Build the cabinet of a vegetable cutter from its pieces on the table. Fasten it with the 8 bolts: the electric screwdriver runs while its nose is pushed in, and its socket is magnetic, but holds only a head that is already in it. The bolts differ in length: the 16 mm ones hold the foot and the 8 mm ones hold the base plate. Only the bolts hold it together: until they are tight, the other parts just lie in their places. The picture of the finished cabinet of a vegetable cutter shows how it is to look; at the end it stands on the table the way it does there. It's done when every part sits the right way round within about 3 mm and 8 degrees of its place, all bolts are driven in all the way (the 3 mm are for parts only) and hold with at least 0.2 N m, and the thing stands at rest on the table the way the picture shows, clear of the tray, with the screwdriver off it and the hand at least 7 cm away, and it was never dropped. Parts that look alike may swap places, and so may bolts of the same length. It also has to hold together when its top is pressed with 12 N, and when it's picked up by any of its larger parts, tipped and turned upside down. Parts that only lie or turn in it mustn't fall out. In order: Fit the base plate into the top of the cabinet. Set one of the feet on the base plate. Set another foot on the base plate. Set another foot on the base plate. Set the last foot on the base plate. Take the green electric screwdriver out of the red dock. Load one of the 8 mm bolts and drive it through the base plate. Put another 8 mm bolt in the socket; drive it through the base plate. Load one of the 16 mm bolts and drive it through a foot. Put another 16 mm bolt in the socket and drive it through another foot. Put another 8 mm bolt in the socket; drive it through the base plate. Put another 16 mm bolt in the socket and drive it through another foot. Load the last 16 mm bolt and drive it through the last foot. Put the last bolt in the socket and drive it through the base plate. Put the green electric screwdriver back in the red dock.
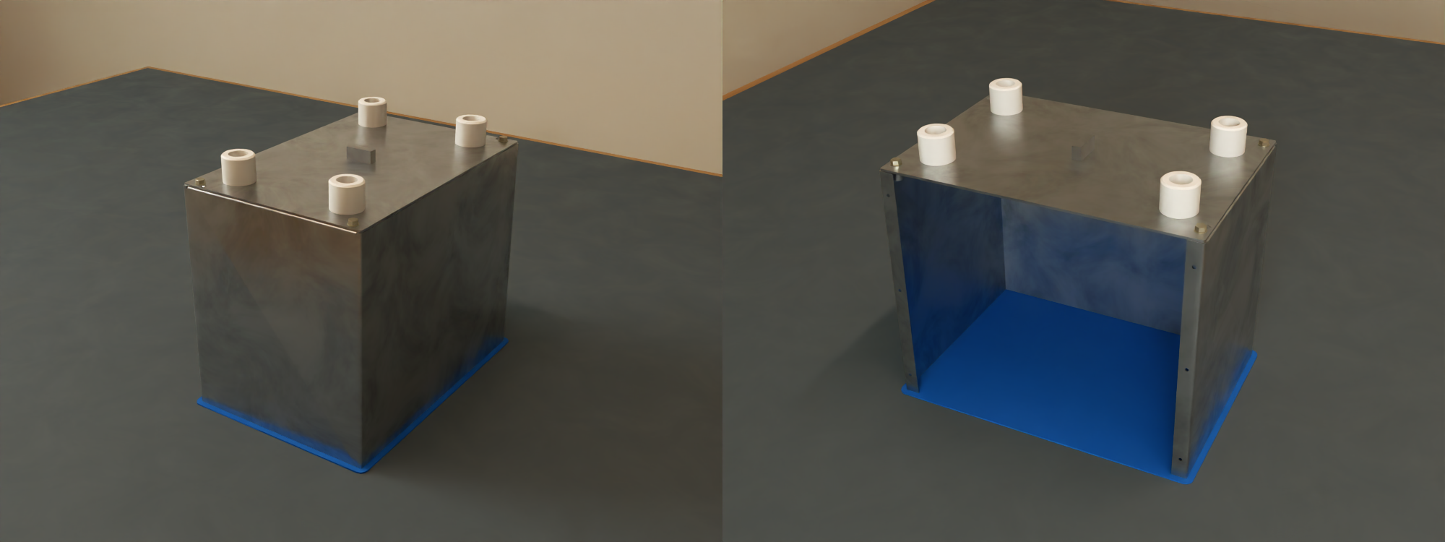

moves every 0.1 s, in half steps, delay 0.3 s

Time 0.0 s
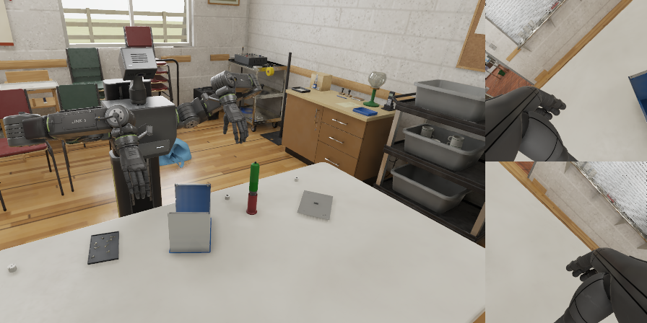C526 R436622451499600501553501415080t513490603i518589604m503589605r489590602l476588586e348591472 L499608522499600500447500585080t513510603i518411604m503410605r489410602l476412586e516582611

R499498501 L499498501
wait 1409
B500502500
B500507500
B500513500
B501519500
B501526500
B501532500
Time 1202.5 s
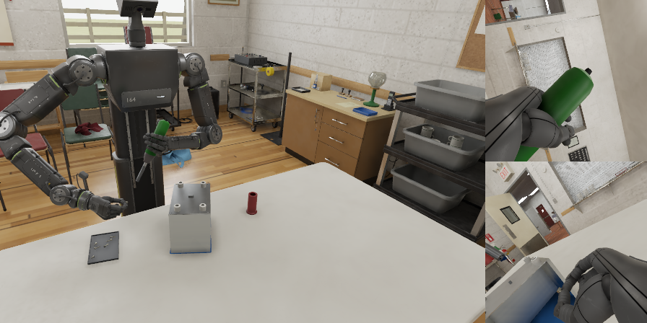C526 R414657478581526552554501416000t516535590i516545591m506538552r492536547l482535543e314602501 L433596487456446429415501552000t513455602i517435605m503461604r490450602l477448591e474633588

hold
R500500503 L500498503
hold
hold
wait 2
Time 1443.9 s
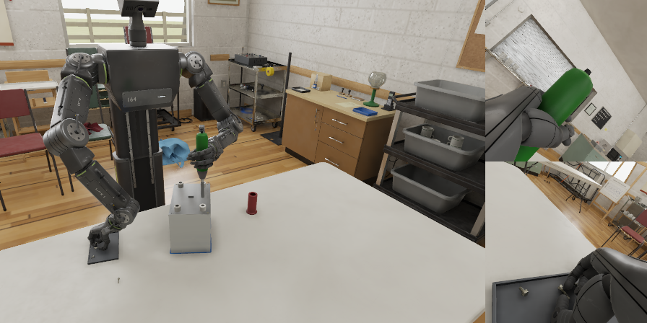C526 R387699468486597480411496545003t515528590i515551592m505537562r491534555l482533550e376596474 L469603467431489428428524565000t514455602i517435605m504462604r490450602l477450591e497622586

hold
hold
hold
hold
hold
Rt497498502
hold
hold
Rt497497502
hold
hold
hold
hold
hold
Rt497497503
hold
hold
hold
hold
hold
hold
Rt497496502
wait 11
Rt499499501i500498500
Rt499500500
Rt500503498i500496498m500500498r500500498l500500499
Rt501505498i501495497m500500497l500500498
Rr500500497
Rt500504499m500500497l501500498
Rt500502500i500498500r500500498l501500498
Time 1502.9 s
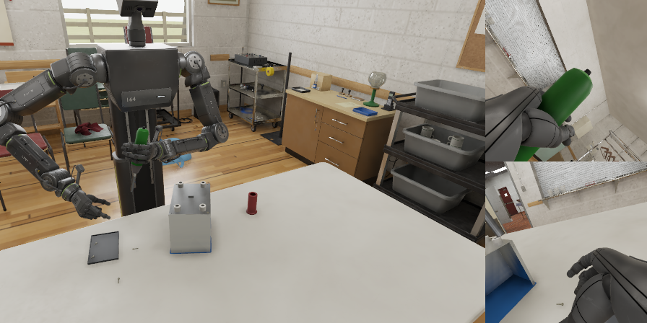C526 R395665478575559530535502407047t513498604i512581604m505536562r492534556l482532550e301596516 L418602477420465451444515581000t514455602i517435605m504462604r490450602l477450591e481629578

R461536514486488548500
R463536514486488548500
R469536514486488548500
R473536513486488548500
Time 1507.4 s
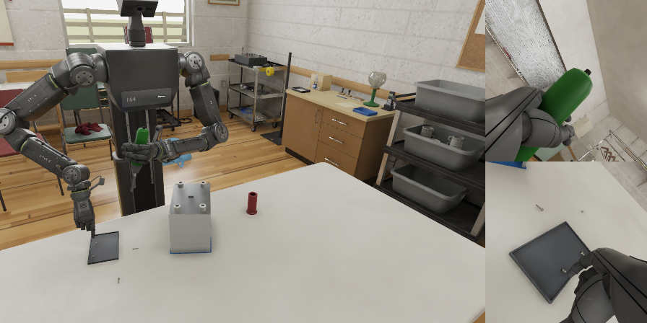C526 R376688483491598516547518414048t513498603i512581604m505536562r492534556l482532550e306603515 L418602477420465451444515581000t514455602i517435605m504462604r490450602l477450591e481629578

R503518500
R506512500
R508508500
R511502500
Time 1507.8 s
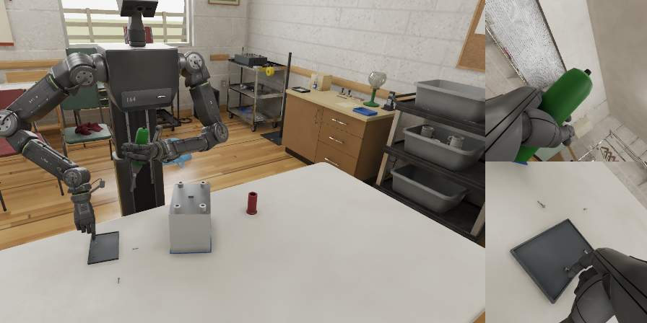C526 R377691483491598516547518414048t513498603i512581604m505536562r492534556l482532550e307605516 L418602477420465451444515581000t514455602i517435605m504462604r490450602l477450591e481629578

R513500498
R511492500
R508486500
R501476501
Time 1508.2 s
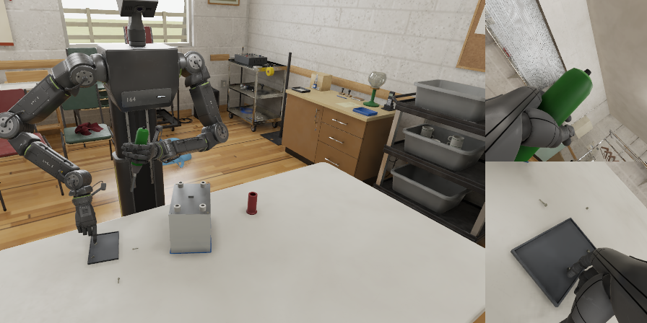C526 R378693482491598516547518414048t513498603i512581604m505536562r492534556l482532550e309607517 L418602477420465451444515581000t514455602i517435605m504462604r490450602l477450591e481629578

R499468501
R497466503
R500470503
R500480503
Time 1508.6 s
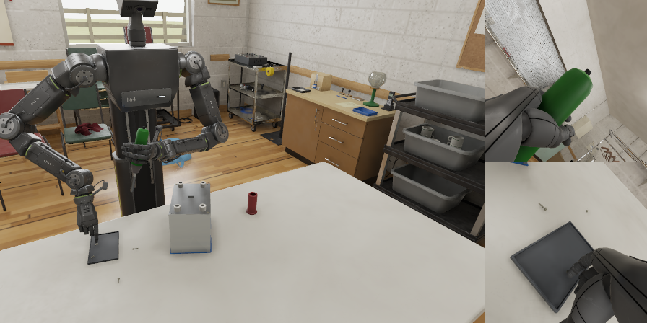C526 R379692482491598516547518414048t513498603i512581604m505536562r492534556l482532550e309607516 L418602477420465451444515581000t514455602i517435605m504462604r490450602l477450591e481629578

hold
hold
hold
hold
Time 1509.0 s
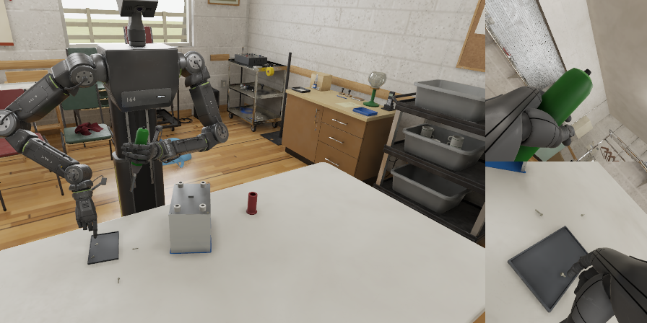C526 R379687482491598516547518414048t513498603i512581604m505536562r492534556l482532550e307604515 L418602477420465451444515581000t514455602i517435605m504462604r490450602l477450591e481629578

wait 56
R501496501499500499500
R501494501500500497500t500501499i500499498
R501492496500500492500t500505495i500493491
R501490490501500484500t500512488i500488488
R504498476503498472500t501512488i501489489
R510508462502496463500t500510492i501490495
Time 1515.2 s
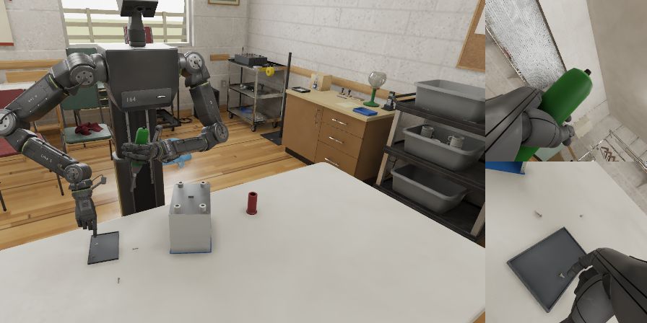C526 R379686482491598516547518414048t513498603i512581604m505536562r492534556l482532550e307603515 L418602477420465451444515581000t514455602i517435605m504462604r490450602l477450591e481629578

R512522453504496456500t501509497i502491499
R514532452502496455500t501512499i501488500
R508536460502498460500t501511500i501488500
R505532472501498470500i501495500
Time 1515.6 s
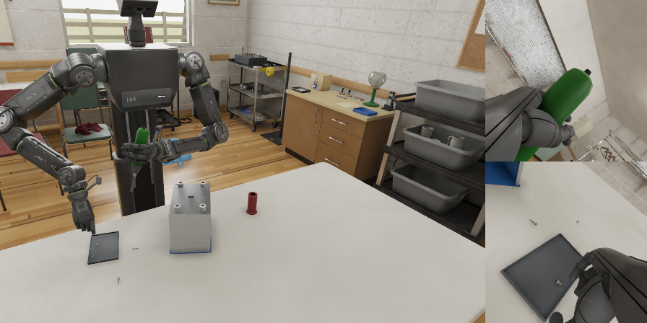C526 R380686478504598517550513415027t513511591i513566592m505536562r492534556l482532550e305601513 L418602477420465451444515581000t514455602i517435605m504462604r490450602l477450591e481629578

R503524486500500480500i501496500
Rt500504500
R500506500t500498499i501494498r500500499
Rt501507495i502487493m500500498r500500498l501501498
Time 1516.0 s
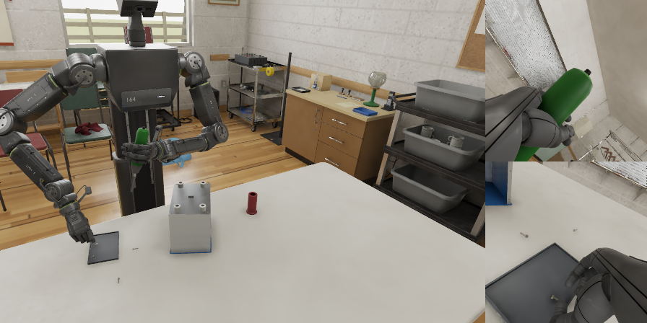C526 R382691471526595520554503416009t514523591i515554592m505536562r492534556l482532550e308602510 L418602477420465451444515581000t514455602i517435605m504462604r490450602l477450591e481629578

R501500501500500500500t502515491i503482489m500500497r500500497
Ri503487492
Rt500497503i498510505m500500502r500500501l500500501
Ri498510505m500500502
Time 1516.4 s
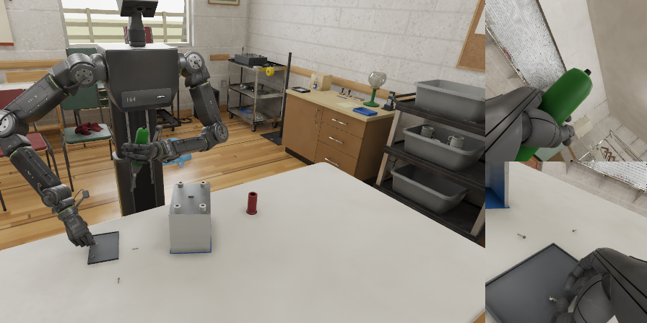C526 R383693470530593519554500416005t514525591i516550591m505536562r492534555l482532550e309603510 L418602477420465451444515581000t514455602i517435605m504462604r490450602l477450591e481629578

hold
Rm500500501r500500501l500500501
hold
R500498503
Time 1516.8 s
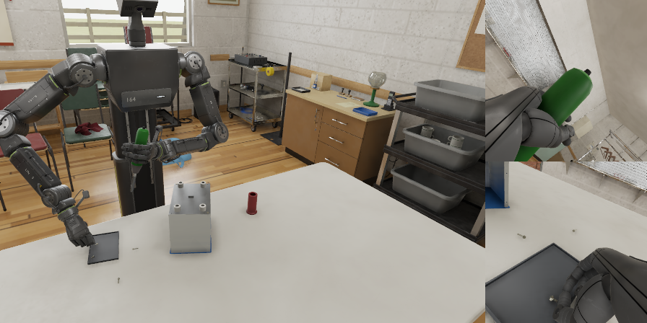C526 R383694470530593520554500416000t515530589i516547590m505536561r492534554l482533549e309603510 L418602477420465451444515581000t514455602i517435605m504462604r490450602l477450591e481629578

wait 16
Lm501513493
hold
hold
hold
hold
hold
hold
hold
hold
hold
hold
hold
hold
R501502504
R503506506
R506516508
R509522508
R509524508
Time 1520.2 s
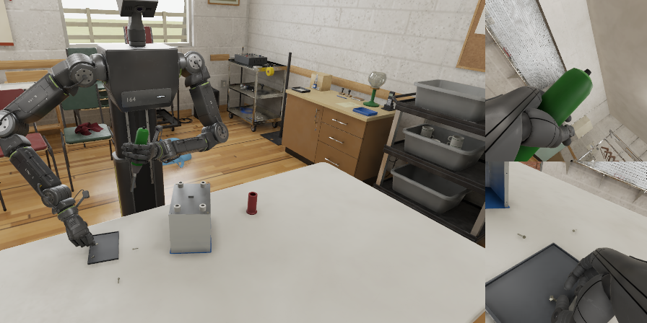C526 R383694470530593520554500416003t515528590i515551592m505536562r492534555l482533550e309603510 L418602477420465451444515581000t514455602i517435605m504462604r490450602l477450591e481629578

R504522507
R501516504
R501510504
R500504503
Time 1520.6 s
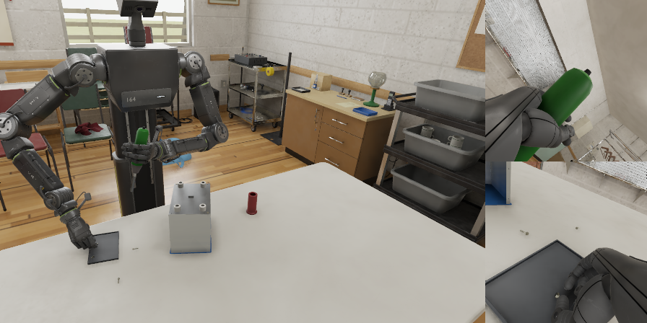C526 R384696471530593520554500416003t515528590i515551592m505536562r492534555l482533550e311606511 L418602477420465451444515581000t514455602i517435605m504462604r490450602l477450591e481629578

hold
Rt499499501
hold
hold
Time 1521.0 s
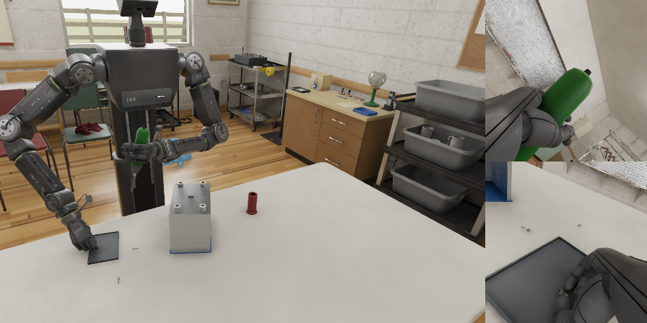C526 R384699471530593519554500416003t515528590i515551591m505536562r492534555l482533550e312607511 L418602478420465451444515581000t514455602i517435605m504462604r490450602l477450591e481629578

Rt499499502
Ri500501501
hold
Ri499501501
Rt498498502
hold
Ri499501501
hold
Rt498498502
hold
hold
Ri499502501
Ri499502502
hold
hold
Rt498498502
hold
hold
Rt497497502i499503501
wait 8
Rt498497503
Ri499501501
hold
Ri500501501
hold
hold
Rt498496502
Ri499500500
hold
hold
hold
Rt499496502
Rt500499501i500499500
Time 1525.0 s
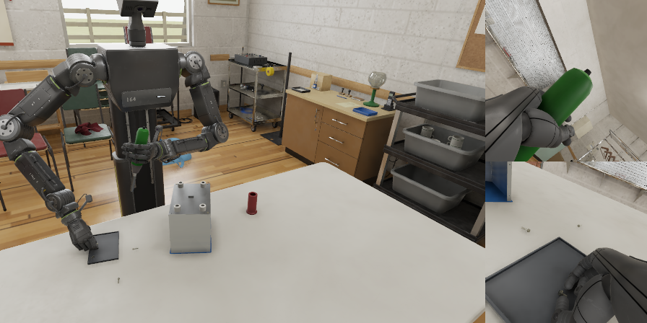C526 R384698471530593519554500416004t515527590i515552592m505536562r492534555l482533550e312607511 L418602477420465451444515581000t514455602i517435605m504462604r490450602l477450591e481629578

Rt500502499i500497499m500500499r500500499
Rt500505498i501494498m500500497r500500497l500500498
Rt500505498i501495498
Rm500500497l501500498
Rt500503499i500498499m500500497r500500498l501500498
Rt500502500i500498500r500500498
Rt500502500i500498500m500500497r500500498l500500498
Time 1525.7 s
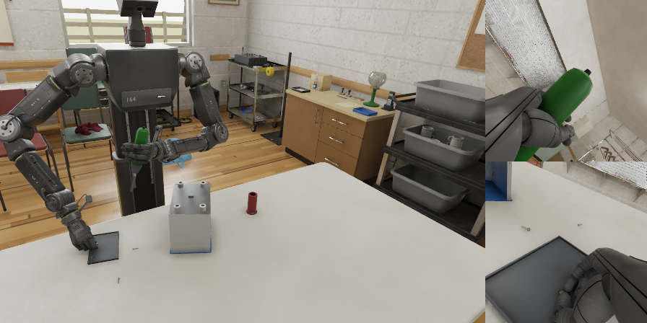C526 R384699471530593519554500416000t515532588i516547590m505536560r492534553l482533548e312607511 L418602477420465451444515581000t514455602i517435605m504462604r490450602l477450591e481629578

Ri500498500r500500498l500500498
Rt500503500i500498500m500500497r500500498
Ri500497500r500500498l500500498
Rm500501498
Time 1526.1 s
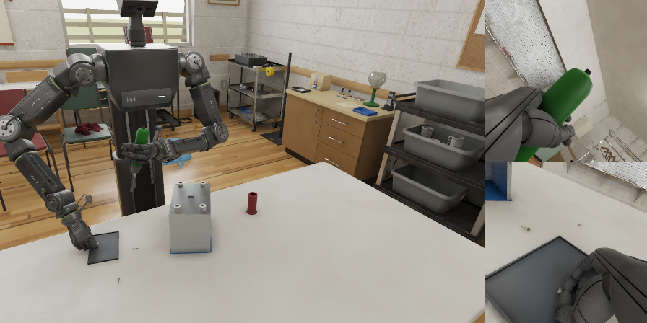C526 R384699471530593519554500416000t515533588i516545589m505536557r492534551l483533546e312607511 L418602477420465451444515581000t514455602i517435605m504462604r490450602l477450591e481629578

Rt500503499i501497499r499501499l500501499
R500500503t500504499i501496499m500501499l500501499
R501496504r500501499
R501490504i500496498r500501499l500501499
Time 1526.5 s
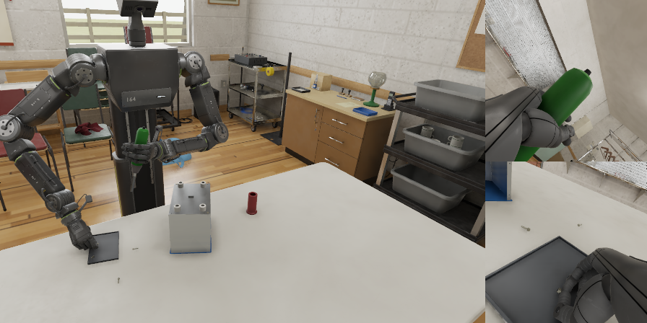C526 R384699471530593519554500416000t515533589i516545590m505537554r492534549l482533544e312607511 L418602477420465451444515581000t514455602i517435605m504462604r490450602l477450591e481629578

R501480504
R500472503t501505498i501495497r500501499
R500470503r500501499
R500476503
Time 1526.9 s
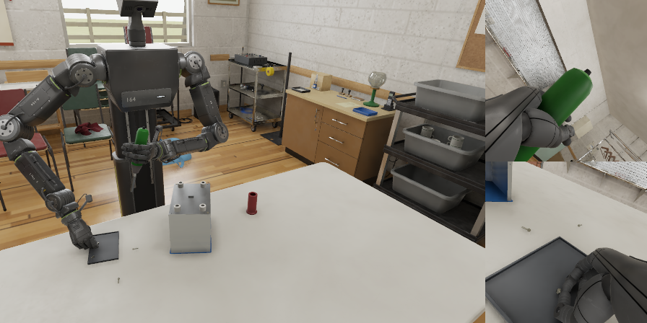C526 R384698471530593520554500416000t515534590i516545591m505538553r492535548l482535543e312607511 L418602477420465451444515581000t514455602i517435605m504462604r490450602l477450591e481629578

R500482503
hold
hold
hold
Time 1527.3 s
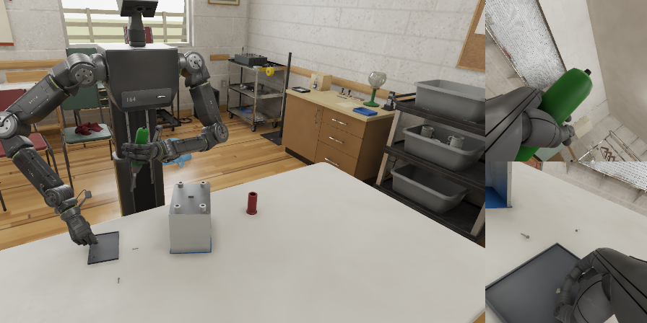C526 R384694471530593519554500416000t515534590i517545591m505538553r492536547l482535543e310605511 L418602477420465451444515581000t514455602i517435605m504462604r490450602l477450591e481629578

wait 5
R500496503500500497500
R501492501501502496500
R501486501506504489500
R504476501508506480500
R509468503512508470500
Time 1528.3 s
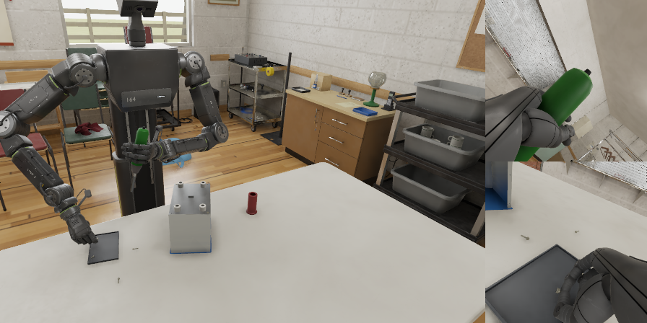C526 R384693471530593520554500416000t515534590i517545591m505538553r492536547l482535543e309604511 L418602477420465451444515581000t514455602i517435605m504462604r490450602l477450591e481629578

R514460506515510462500
R524456510517512457500
R534452511518512453500
R543448514518512453500
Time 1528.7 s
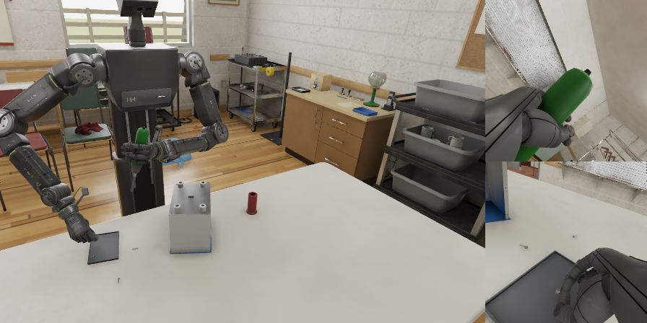C526 R385690471539589522551499414000t515534590i517545591m505538553r492536547l482535543e308602510 L418602477420465451444515581000t514455602i517435605m504462604r490450602l477450591e481629578

R548446514519512452500
R552444515521512453500
R557444516521512453500
R560444516519514455500
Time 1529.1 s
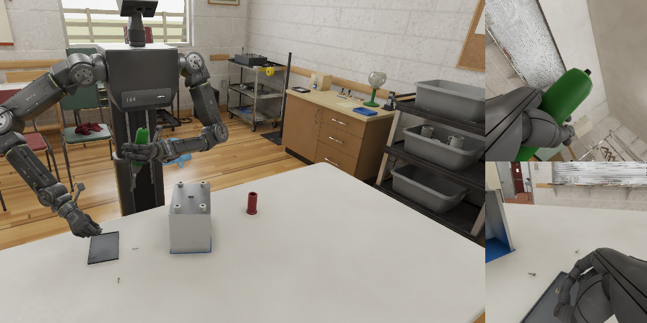C526 R391682473562574527545495411000t515534590i517545591m505538553r492536547l482535543e307600508 L418602477420465451444515581000t514455602i517435605m504462604r490450602l477450591e481629578

R560444516518514453500
R555446515518514453500
R551448514519512452500 L500496503
R547452512519512452500 L501488504
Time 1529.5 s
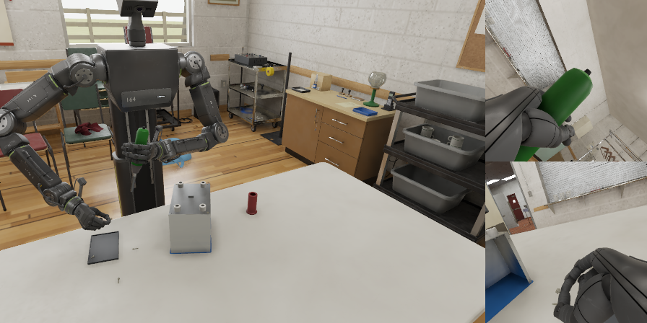C526 R399674475578555529538495408000t515534590i517545591m505538553r492536547l482535543e308602509 L418602477420465451444515581000t514455602i517435605m504462604r490450602l477450591e481629578

R540458511518512453500 L503478503
R531464511515512459500 L503460503
R521472510514510466500 L501452501
R513480507510506476500 L501454501e480508500
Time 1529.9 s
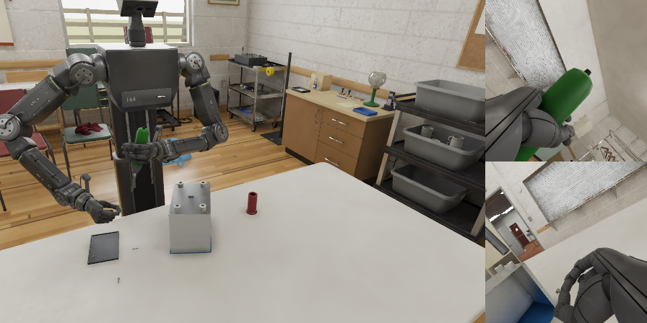C526 R410663477593525527529497404000t515534590i517544591m505538553r492536547l482535543e311607511 L418601477420465451444515581000t514455602i517435605m504462604r490450602l477450591e481629578

L500466503
R503494503503502494500 Le503498494
L500490503500498500500
Rt501505497
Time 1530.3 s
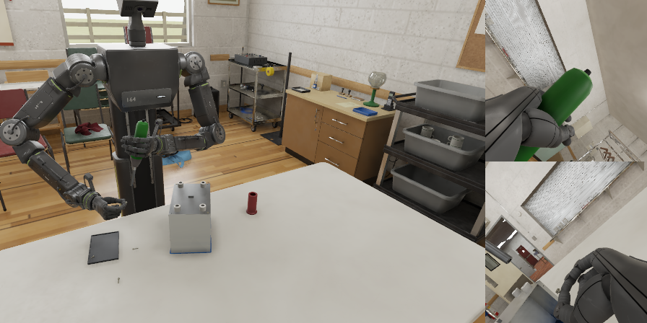C526 R414657478597503522522500403000t515534590i517544591m505538553r492536547l482535543e314611514 L419595477420465451444515581000t514455602i517435605m504462604r490450602l477450591e477630579

R501498504
hold
hold
hold
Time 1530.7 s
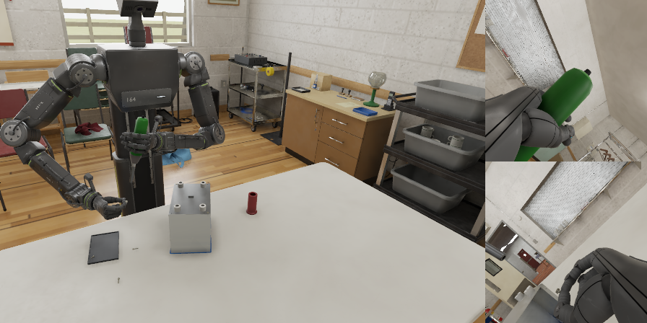C526 R414657478598500522522501402000t515534590i517544591m505538553r492536547l482535543e315612514 L419593477420465451443515581000t514455602i517435605m504462604r490450602l477450591e477630578

hold
hold
hold
hold
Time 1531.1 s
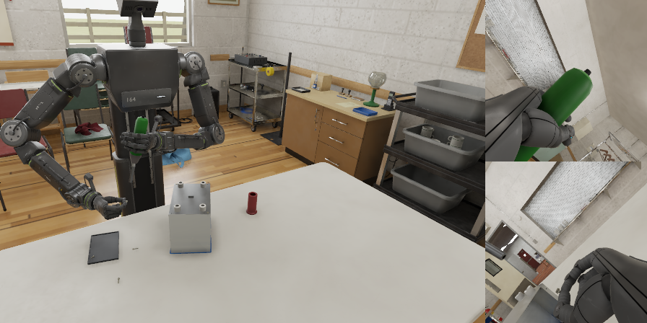C526 R414657478598500522522501402000t515534590i517544591m505538553r492536547l482535543e315612514 L419593477420465450443515581000t514455602i517435605m504462604r490450602l477450591e477630578

hold
hold
hold
hold
hold
Rt502505498
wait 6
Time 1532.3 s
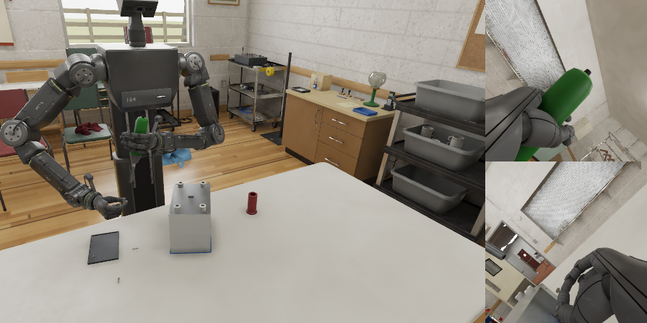C526 R414657478598500522522501402000t516534590i517544591m505538553r492536547l482535543e315612514 L419593477420465450443515581000t514455602i517435605m504462604r490450602l477450591e477630578

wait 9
Ri500496498 L500502503
R500498503503500500500 L499510501501498499500
R500498503506502500500 L496524499501494499500
R499498501508502500500t500505497 L489548497503486500500
R499500501509502503500 L483568497506480500500
L480572497506480500500
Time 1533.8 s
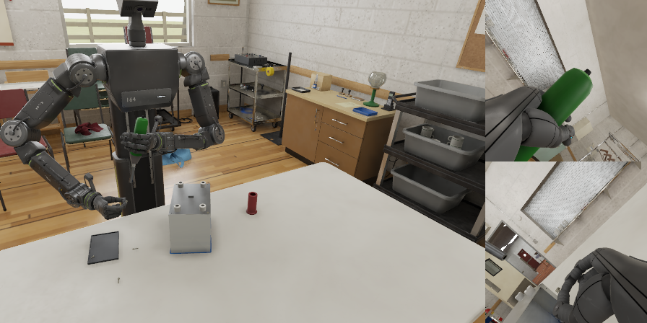C526 R414657478598500522522501402000t516534590i516544591m505538553r492536547l482535543e315612514 L419593477421465450443515581000t514455602i517435605m504462604r490450602l477450591e477630579

L483564497506482500500
R500498503 L489544497
L494526500
hold
